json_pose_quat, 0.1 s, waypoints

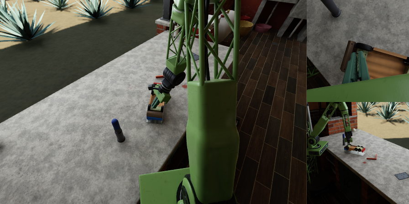R 540 115 104, -12 48 -87, 97 23 -1, 6. Base. Head -8 48. Camera 18 184 739, 66 -9 -74, -14 -99 0
{"arm": {"position": [0.540, 0.115, 0.104], "rotation": [0.202, -0.601, -0.758, -0.154], "gripper": 0.006}, "base": [0.000, 0.000, 0.000], "head": [-0.138, 0.838]}

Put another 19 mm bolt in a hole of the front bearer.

{"arm": {"position": [0.540, 0.115, 0.102], "gripper": 0.000}, "base": [0.000, 0.000, -0.001], "head": [-0.120, 0.839]}
